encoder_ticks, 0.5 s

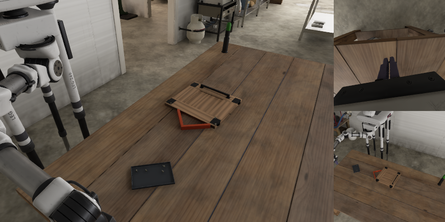R joints 59 101 -108 67 -62 79 82, 800 -259 65, -3 17 -98, -99 -17 0, 5. Torso joints 571. Base. Camera 1054 -381 672, -45 66 -60, 83 56 0
2722,3198,815,2807,1342,2947,2983,5,571,0,0,2048

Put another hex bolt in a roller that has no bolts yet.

2722,3198,815,2808,1342,2947,2984,5,571,1,29,2048
